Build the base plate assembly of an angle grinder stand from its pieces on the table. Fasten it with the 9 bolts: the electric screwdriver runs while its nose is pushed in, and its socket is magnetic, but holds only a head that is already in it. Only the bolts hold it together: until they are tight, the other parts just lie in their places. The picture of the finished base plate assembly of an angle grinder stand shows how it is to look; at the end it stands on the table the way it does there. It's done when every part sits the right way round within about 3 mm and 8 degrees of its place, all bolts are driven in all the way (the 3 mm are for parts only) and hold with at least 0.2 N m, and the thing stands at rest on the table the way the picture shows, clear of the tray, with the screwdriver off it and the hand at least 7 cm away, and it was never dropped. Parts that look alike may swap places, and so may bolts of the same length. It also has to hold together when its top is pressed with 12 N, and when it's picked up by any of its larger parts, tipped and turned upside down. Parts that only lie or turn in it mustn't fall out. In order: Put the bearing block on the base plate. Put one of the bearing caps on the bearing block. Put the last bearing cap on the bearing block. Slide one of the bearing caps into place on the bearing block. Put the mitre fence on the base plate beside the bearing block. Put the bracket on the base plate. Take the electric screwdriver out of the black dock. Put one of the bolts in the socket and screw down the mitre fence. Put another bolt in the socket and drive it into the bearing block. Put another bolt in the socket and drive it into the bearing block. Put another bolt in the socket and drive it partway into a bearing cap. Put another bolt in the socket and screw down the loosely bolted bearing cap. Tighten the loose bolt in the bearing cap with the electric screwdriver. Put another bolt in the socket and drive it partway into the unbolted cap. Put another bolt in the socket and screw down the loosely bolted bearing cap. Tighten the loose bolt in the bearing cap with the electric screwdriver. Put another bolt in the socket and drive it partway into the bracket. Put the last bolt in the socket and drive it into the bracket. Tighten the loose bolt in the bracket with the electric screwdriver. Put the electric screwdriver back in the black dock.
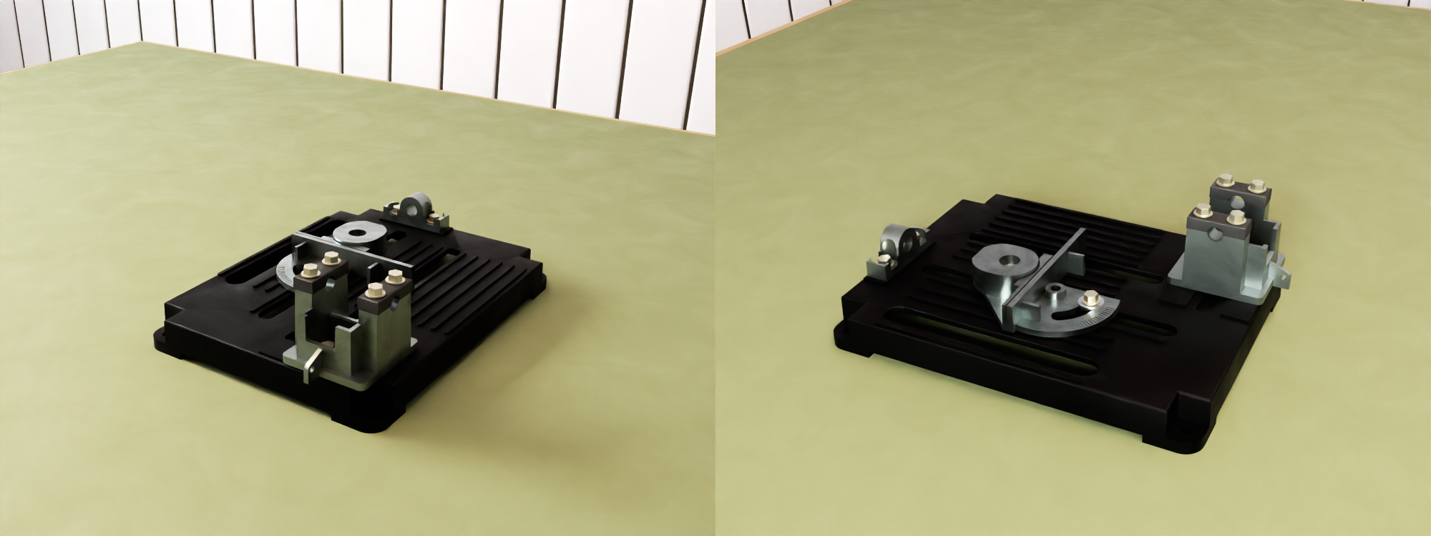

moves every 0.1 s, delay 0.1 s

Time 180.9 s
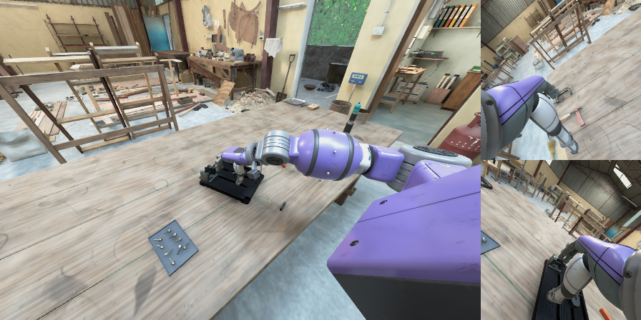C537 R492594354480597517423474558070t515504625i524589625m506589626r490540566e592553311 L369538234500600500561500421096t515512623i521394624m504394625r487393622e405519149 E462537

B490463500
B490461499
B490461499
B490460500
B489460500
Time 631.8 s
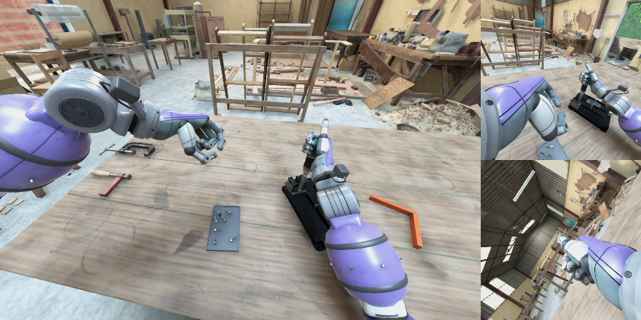C542 R544564354437486577578492562000t557599578i522535562m505532560r488530557e568601235 L489555318559577476461501408005t518467606i518438608m507457574r490460566e389551276 E510542

R500505500
hold
Rt498501500
R501504501t495502499
R501505501t495503499
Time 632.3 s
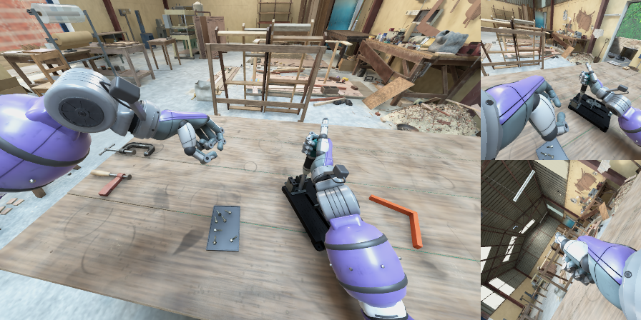C542 R544565354437486577578492562000t561597579i522535562m505532560r488530557e568602235 L489555318559577476461501408005t518467606i518438608m507457574r490460566e389551276 E510542

Rt496502499
Rt497501499
hold
hold
R500505500
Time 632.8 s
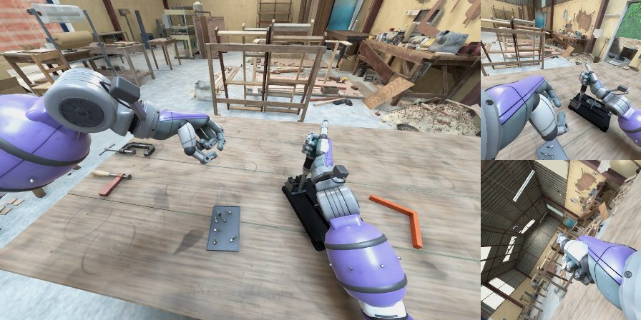C542 R544565354437486577578492562000t555599578i522535562m505532560r488530557e568602235 L489555318559577476461501408005t518467606i518438608m507457574r490460566e389551276 E510542

hold
hold
R501505501
Rt499501500
hold
